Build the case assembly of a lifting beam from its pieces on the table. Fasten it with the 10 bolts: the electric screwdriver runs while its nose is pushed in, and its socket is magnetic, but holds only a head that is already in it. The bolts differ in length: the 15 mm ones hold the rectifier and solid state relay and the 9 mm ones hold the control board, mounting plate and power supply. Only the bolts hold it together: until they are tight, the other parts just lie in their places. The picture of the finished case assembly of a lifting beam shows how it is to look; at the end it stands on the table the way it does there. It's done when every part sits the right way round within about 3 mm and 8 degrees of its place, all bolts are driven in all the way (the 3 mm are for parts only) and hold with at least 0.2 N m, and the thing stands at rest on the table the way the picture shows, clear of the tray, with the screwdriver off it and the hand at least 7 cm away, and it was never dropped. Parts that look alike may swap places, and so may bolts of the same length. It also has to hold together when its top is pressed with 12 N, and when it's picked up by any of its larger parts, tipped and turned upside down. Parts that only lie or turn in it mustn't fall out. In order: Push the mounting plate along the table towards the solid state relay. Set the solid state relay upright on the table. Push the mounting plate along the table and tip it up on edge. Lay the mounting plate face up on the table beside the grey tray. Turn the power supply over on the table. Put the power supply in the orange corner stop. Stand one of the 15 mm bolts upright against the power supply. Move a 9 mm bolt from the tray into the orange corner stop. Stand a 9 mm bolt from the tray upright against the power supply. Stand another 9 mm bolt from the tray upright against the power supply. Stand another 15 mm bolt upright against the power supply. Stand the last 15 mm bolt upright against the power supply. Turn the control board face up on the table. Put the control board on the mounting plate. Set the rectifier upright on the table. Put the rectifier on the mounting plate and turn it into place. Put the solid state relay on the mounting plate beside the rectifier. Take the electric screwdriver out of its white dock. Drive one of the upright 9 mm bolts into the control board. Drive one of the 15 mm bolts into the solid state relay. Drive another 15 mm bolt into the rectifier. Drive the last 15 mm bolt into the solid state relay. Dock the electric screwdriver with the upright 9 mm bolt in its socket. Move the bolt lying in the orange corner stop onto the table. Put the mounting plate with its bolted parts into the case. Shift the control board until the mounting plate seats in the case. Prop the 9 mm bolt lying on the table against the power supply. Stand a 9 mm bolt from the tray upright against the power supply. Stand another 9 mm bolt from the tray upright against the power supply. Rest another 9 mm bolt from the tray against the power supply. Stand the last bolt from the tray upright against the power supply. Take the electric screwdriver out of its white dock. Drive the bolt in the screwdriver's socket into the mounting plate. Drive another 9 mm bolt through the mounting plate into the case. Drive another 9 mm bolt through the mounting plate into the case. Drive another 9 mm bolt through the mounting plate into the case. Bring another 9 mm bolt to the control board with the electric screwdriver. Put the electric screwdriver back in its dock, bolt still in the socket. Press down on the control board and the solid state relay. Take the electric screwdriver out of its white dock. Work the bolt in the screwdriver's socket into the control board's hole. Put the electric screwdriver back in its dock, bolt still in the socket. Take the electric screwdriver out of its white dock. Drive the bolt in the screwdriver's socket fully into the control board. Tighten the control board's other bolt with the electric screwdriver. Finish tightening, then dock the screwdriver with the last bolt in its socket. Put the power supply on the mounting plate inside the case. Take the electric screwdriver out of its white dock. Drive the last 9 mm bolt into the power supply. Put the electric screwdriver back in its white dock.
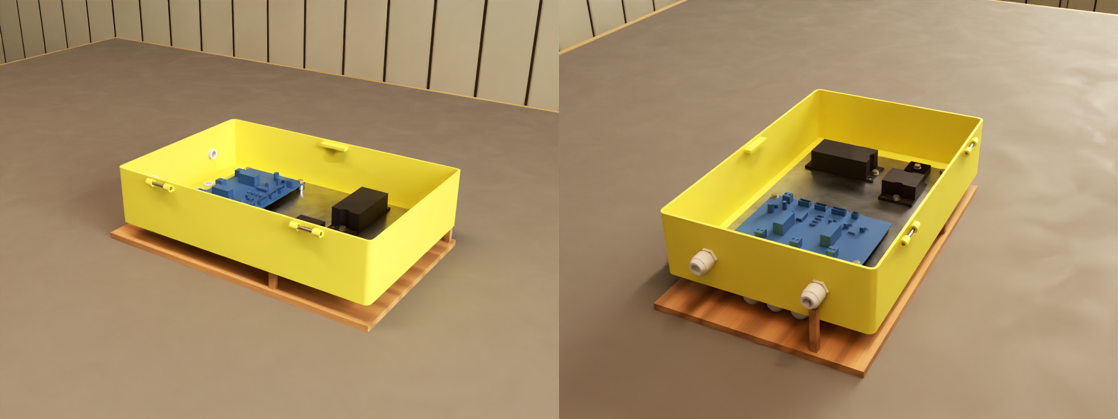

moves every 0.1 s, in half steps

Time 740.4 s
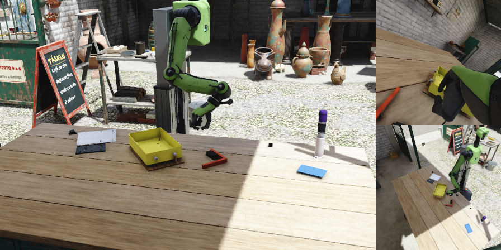C521 R505670671484598491408482464003t517534606i518560608m506544574r490540566e479617729

R447512496495512509500 B500500433
R455510499495510509500 B500500427
R467506500496508506500 B500500424
R479504503498504505500 B500500426
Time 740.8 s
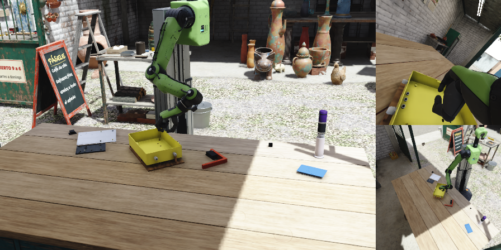C521 R463672674476597494403476491003t517534606i518560608m506544574r490540566e457616734

R495500503 B500500432
R511496499501498497500 B500500441
R526492494500494496500 B500500453
R538490491501492493500 B500500468
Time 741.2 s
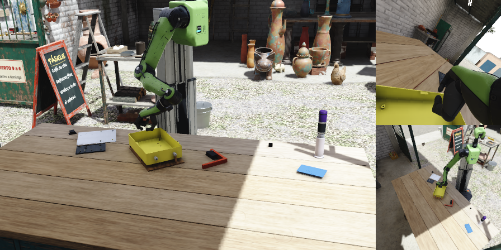C521 R442671680478597498403478504003t517534606i518560608m506544574r490540566e441616743

R547488487502490490500 B500500484
R552488484501488488500
R549490486502488490500
R534494493501492493500
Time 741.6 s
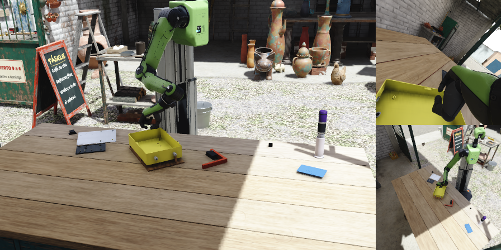C521 R450669678485599498401485498003t517534606i518560608m506544574r490540566e442617743

R518496496500496496500
R508498498
hold
hold
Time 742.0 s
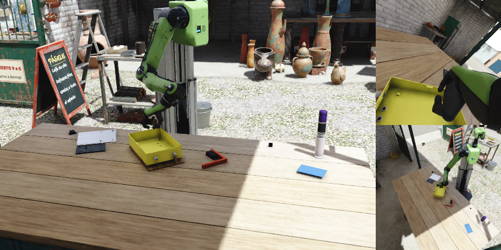C521 R451669678487599498401487497003t517534606i518560608m506544574r490540566e443617743

R500500500
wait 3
R500504500
R500516500e500516500
R501526502e500530500
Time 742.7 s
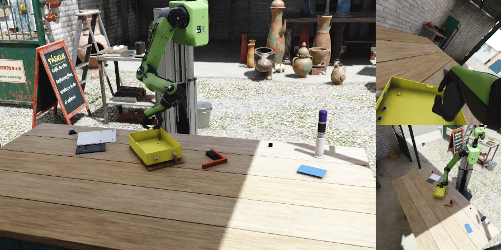C521 R451670678487599498401487497003t517534606i518560608m506544574r490540566e444618743

R501528502
R502516499e500518500
R502506499
hold
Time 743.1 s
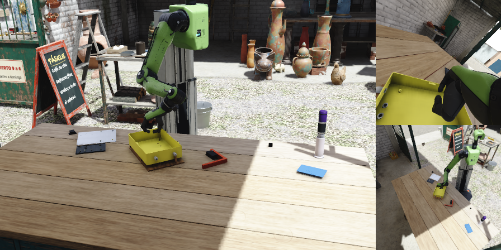C521 R452675678487599498401486497003t517534606i518560608m506544574r490540566e443623743

hold
hold
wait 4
R497500499
R479500499497496504500
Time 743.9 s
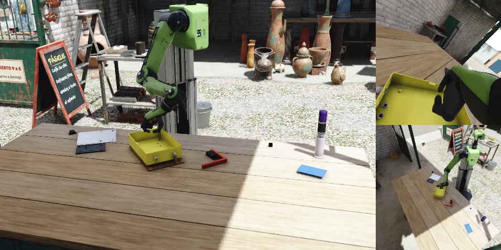C521 R451674678487599498401486497003t517534606i518560608m506544574r490540566e443623742

R458502495494490507500
R434504496490486511500
R417504497487482515500
R403506501485478516500
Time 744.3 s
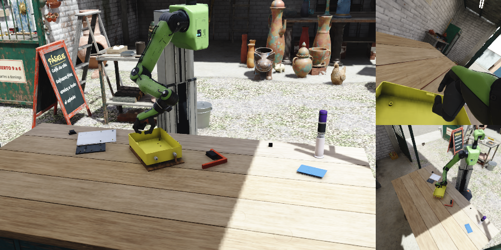C521 R439675677480597490403479489003t517534606i518560608m506544574r490540566e433619746

R399508506485474516500
R396510514484472514500
R396510518485470510500
R403512519486470502500
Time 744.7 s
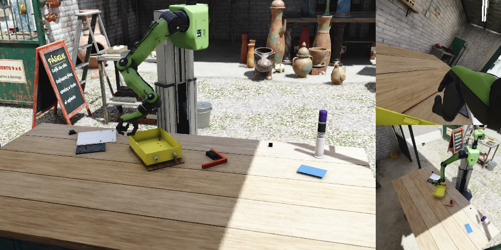C521 R417677678474593475409468473003t517534606i518560608m506544574r490540566e415606752

R411512522489470496500
R421512524493470490500
R430512524499472485500
R435516526507476481500
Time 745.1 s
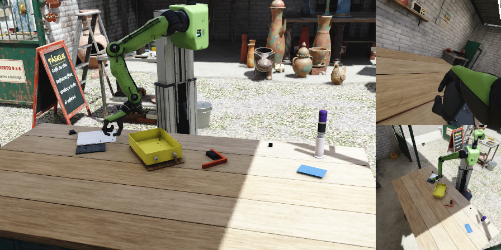C521 R402679682484593466414470458003t517534606i518560608m506544574r490540566e403587752

R434520529514480482500
R429524536519484484500
R421530544523488487500
R417536550523488492500
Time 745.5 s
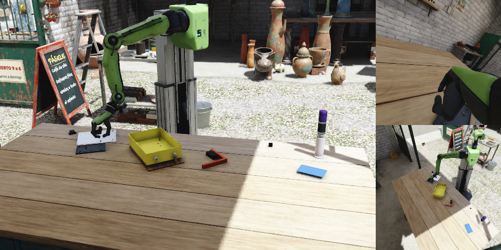C521 R387684689501597476419487443003t517534606i518560608m506544574r490540566e401577750

R421540553521486492500
R436544548515484490500
R450546539511484490500
R469544528504488494500
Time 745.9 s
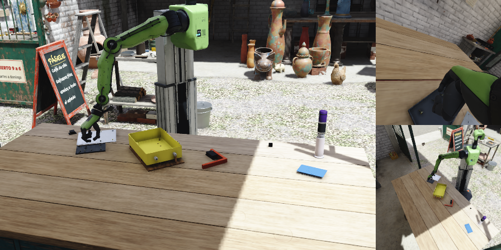C521 R374692698508599488424499435003t517534606i518560608m506544574r490540566e400585760

R482540517501492497500
R491532509499496498500
R495526503497498499500
R500520500
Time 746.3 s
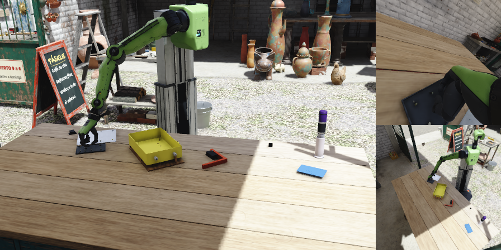C521 R370700702512599489428501431003t517534606i518560608m506544574r490540566e403595764

R502516499
R502510499
hold
hold
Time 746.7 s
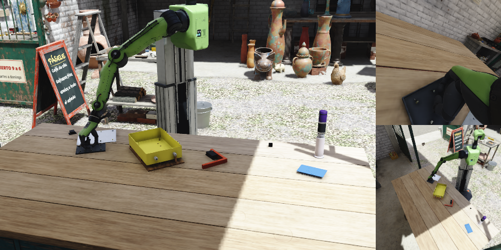C521 R370703702512599488428500431003t517534606i518560608m506544574r490540566e404598765

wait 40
R501498497500500500500
R502498495
R503500492498500501500
R504504489
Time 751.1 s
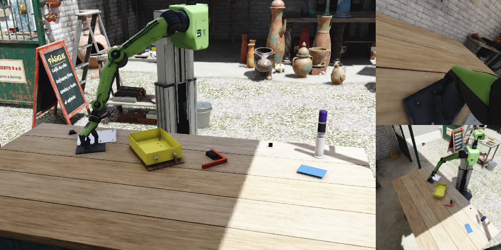C521 R371703701511599488428499431003t517534606i518560608m506544574r490540566e404599764

R504508489498500501500
R504508489498500501500
R505508491498500501500
R506506490498502501500
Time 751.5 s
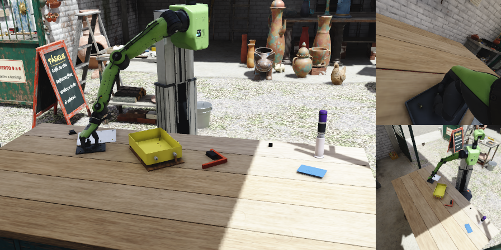C521 R371704698511598486428498431003t517534606i518560608m506544574r490540566e407602764

R506506493
R502508495498500501500
R499508498
R500510500
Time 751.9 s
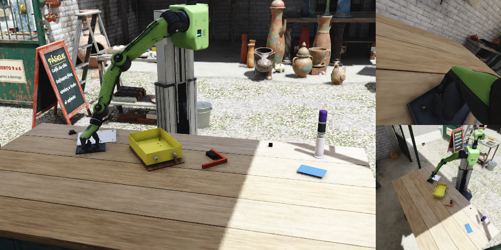C521 R372705697510598485428497431003t518534606i518560607m506544574r490540566e408604763

R500512500
hold
Rt500499502
Ri499501501
hold
Rt499499503
Rt500500501i500499500
Rt500503500i500497499m500500499r500500499
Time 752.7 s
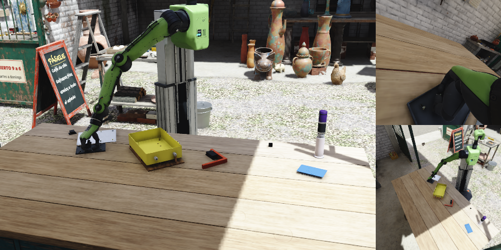C521 R372705697510598485428496431002t518535605i518560607m506544574r490540566e409604763

Rt500505499i501495498m500500497r500500497
Rt500505499i501495498
Rm500500497r500500497
Rm500500497r500500497
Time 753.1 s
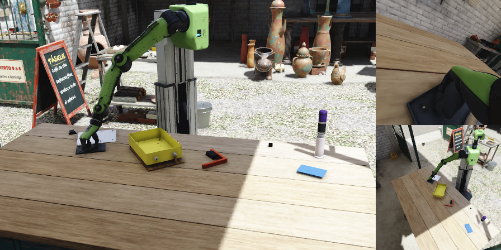C521 R372706697510598485428496431000t518540603i519555605m506544571r490540563e409605763

Rt500501501i500498500m500500497
Rm500500497r500500497
Rt500502500m500500497
Ri500498500m500500497r500501497
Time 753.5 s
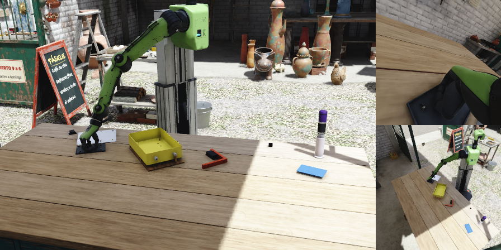C521 R372706697510598485428496431000t518540603i519554605m506544567r490540559e409605763

Rt500502500m500500497
Rr500501498
Ri500497500m500501498r500501498
hold
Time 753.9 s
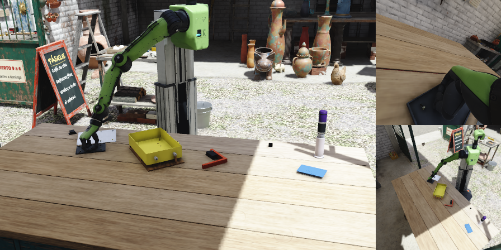C521 R372706697510598485428496431000t518540603i519554605m506544563r490542556e409605763

R502506499t500503500r500501499
hold
hold
R502506499
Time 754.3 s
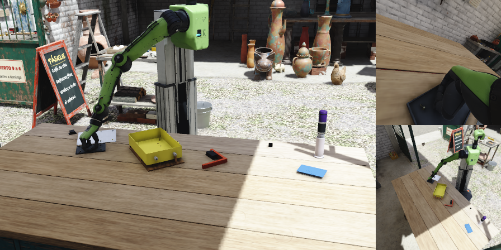C521 R372706697510598485428496431000t518540604i519554606m506545563r490543556e409605763

Rt500504499
R502504499
Ri501497499
R500504500
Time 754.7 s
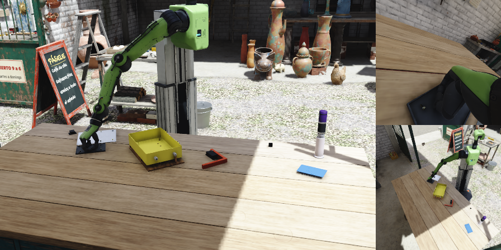C521 R372705697510598485428497431000t518540604i519554606m506545563r490543556e409604763

hold
R500502500
hold
Ri500496498
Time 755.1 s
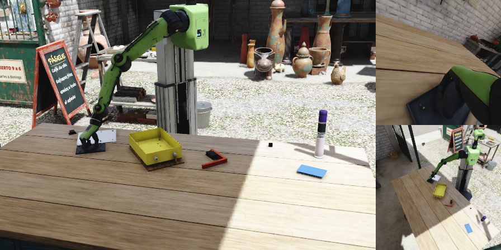C521 R372705697510598485428497431000t518540604i520554606m506545563r490543556e408604763

hold
Rt501504498
R503502501
R503500501
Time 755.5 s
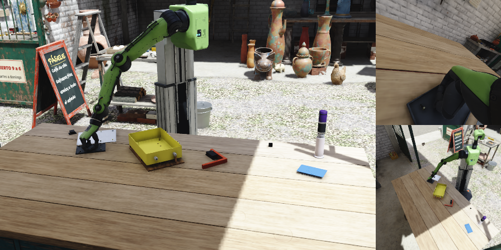C521 R372705697510598485428497431000t518540604i519554606m506545563r490543556e408604763

hold
hold
hold
R500498500
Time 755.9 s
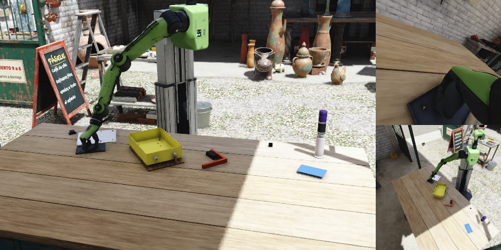C521 R372705697510598485428497431000t518540605i519554606m506545563r490543556e408604763

R500496500
R500492500
R500490500
R500488500
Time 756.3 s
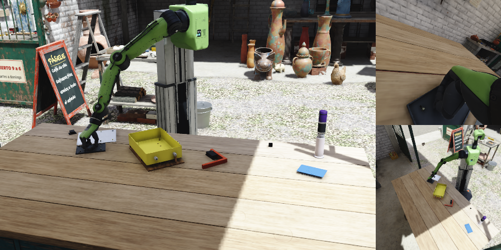C521 R372704697510598485428497431000t518540605i519554606m506545563r490543556e407602763

R500488500500500500500
hold
hold
R501500502500500500500
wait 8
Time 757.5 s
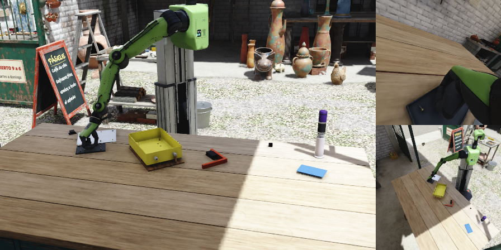C521 R372703697510598486428497431000t518540605i519554606m506545563r490543556e406600763

Ri501497499
Rt500503499
Ri500498499
hold
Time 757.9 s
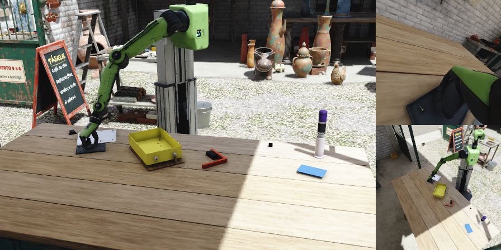C521 R372703697510598486428497431000t518540605i519553607m506545563r490543556e406600763

Rm500500501r500500501
Ri500499499
Rt500502499m500500502r500500502
hold
hold
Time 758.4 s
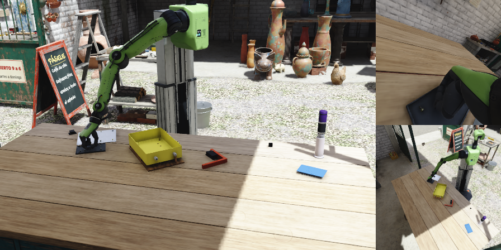C521 R372703697510598486428497431000t518541605i519554607m506545565r490543558e406600763

Rt501502499m500500501r500499501
hold
hold
hold
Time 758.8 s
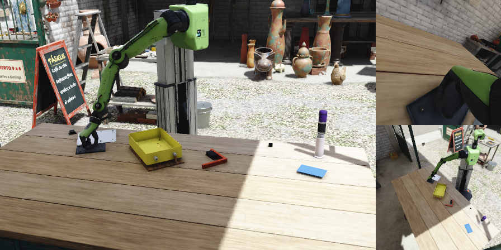C521 R372703697510598486428497431000t518541605i519554607m506545565r490542558e406600763

hold
Rm500500501
Ri500498500
hold
hold
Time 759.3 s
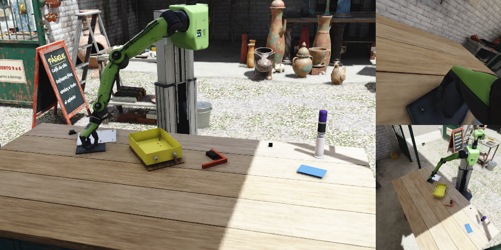C521 R372703697510598486428497431000t518541605i519554607m507545566r490542558e406600763

Rt500502499
hold
hold
hold
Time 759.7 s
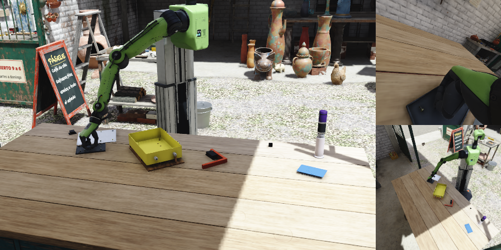C521 R372703697510598486428497431000t518541605i519554607m507545566r490542558e406600763

hold
hold
hold
hold
hold
hold
hold
hold
hold
hold
hold
hold
hold
hold
hold
Ri500498499
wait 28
Ri501497498
hold
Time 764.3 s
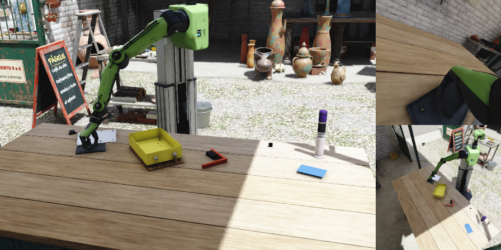C521 R372703697510598486428497431000t518541605i519554607m507545566r490542558e406600763

hold
hold
Ri500498499
hold
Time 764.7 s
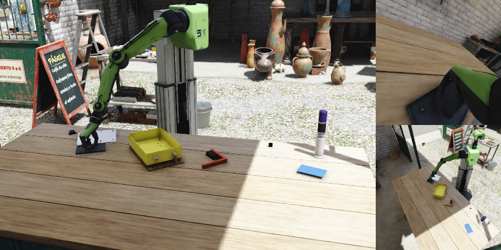C521 R372703697510598486428497431000t518541605i519554607m507545566r490542558e406600763

hold
hold
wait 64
R500494500
R500488500
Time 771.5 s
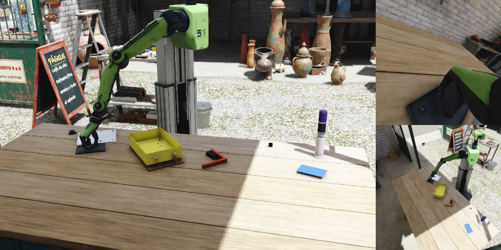C521 R372702697510598486428498431000t518541605i519554607m507545566r490542558e405600763

R500478500502500499500
R500470500
R500460500503502501500
R503452501505504502500
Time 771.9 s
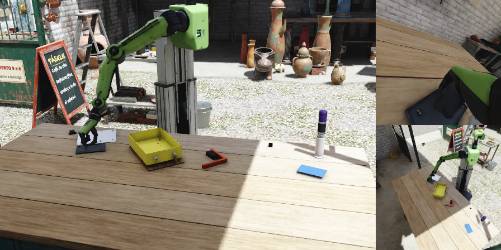C521 R371697697510599487427499432000t518541605i519554607m507545566r490542558e402592761

R503452501504504505500
R503460501502508510500
R503468501498512519500
R503474501494514525500
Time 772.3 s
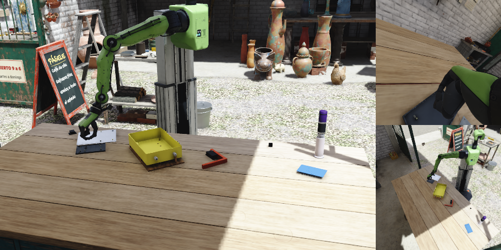C521 R371688697502599488423494436000t518541605i519554607m507545566r490542558e399579755

R502474504491514528500
R502472504490514529500
R501466502490512529500
R501462502489512527500
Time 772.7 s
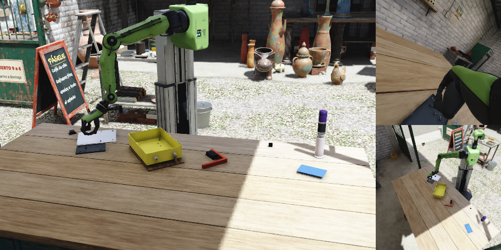C521 R371682697481596481421473445000t518541605i519554607m507545566r490542558e400577753

R501462502488512526500
R503464501489510523500
R502468499492508519500
R500472500492506517500
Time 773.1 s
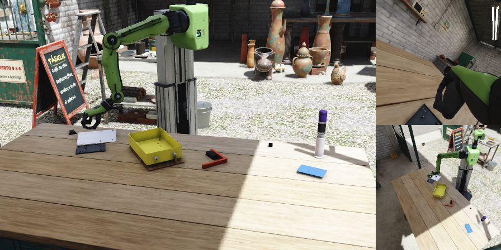C521 R370675697463590476423456453000t518541605i519554607m507545566r490542558e400576751

R500480500494504512500
Ri500498500
hold
R501500502
